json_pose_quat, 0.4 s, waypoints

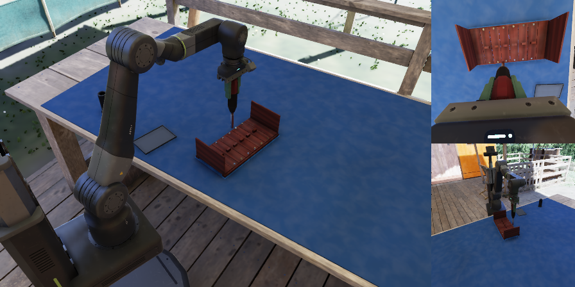R 622 72 202, 0 0 -100, -99 -13 1, 34. Base. Camera -75 -755 958, 44 59 -68, 79 -61 -2
{"arm": {"position": [0.622, 0.072, 0.202], "rotation": [0.003, 0.751, -0.660, 0.000], "gripper": 0.034}, "base": [0.000, 0.000, 0.000]}

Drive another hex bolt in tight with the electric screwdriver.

{"arm": {"position": [0.644, 0.075, 0.196], "rotation": [0.002, 0.752, -0.660, 0.000], "gripper": 0.000}}
